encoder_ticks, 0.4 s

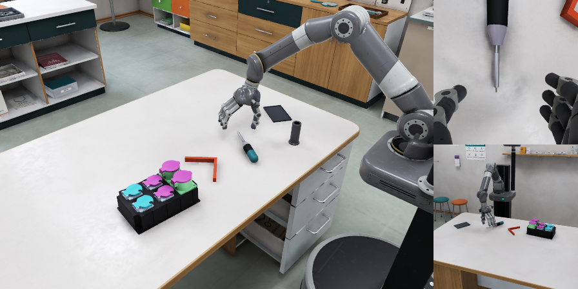R joints -5 43 -1 87 6 50 -79, 717 110 75, 14 22 -96, 51 82 26, 126, tips 0 -77 176, 30 72 178, 0 72 178, -30 73 178. Torso joints 679. Base. Camera -129 1197 915, 55 -61 -57, -74 -67 1
1993,2535,2041,3035,2113,2616,1143,126,0,-77,176,30,72,178,0,72,178,-30,73,178,679,0,0,2048

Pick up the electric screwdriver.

1859,2476,1984,3126,2034,2625,1281,98,0,-66,176,30,53,178,0,53,178,-30,55,178,679,0,0,2048
